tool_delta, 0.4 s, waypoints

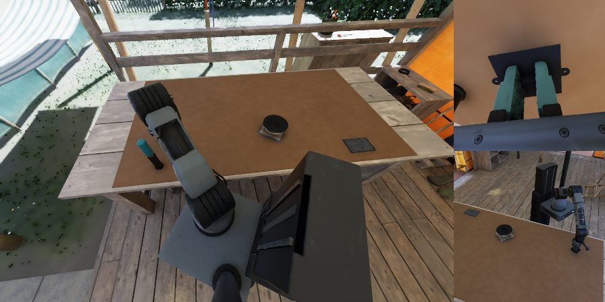R -360 676 555, -1 100 0, 36 0 93, 17. Base. Head -68 56. Camera 736, 0 83 56, 100 0 0

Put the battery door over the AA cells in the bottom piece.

R370577440500500504483 B500500500
